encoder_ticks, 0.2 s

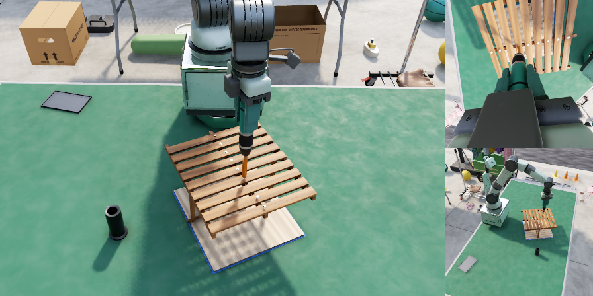R joints -17 24 -9 96 4 61 70, 476 55 348, 0 0 -100, -90 -45 0, 31. Camera 1165 22 910, -73 -2 -68, -2 100 0
1853,2323,1942,3136,2097,2737,2844,31

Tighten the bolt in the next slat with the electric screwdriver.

1854,2329,1942,3142,2099,2726,2843,0
